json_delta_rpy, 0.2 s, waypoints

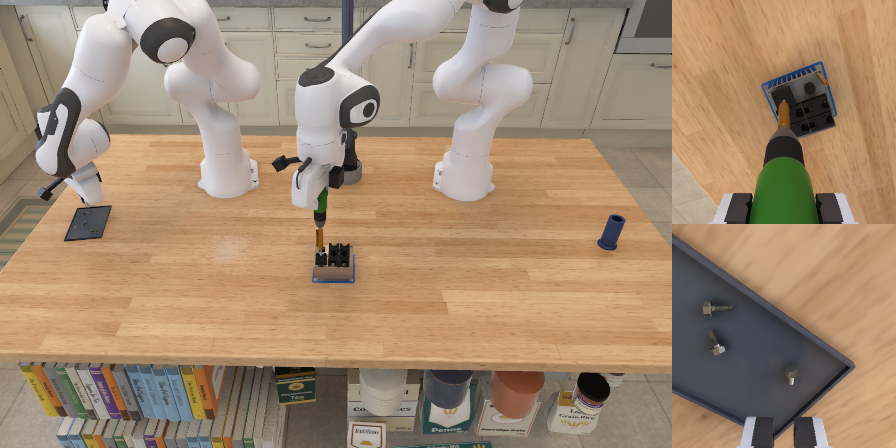R 216 -727 48, 0 1 -100, -69 -72 -1, 11. L 450 -56 228, 0 0 -100, -93 36 0, 35. Camera 1416 6 894, -79 -2 -61, -2 100 0

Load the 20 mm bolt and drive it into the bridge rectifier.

{"right": {"position": {"x": -2.7, "y": -1.7, "z": -6.2}, "rotation": {"roll": -0.7, "pitch": -0.1, "yaw": -0.9}}, "left": {"position": {"x": 0.0, "y": 0.0, "z": 0.8}, "grip": 0.00}}
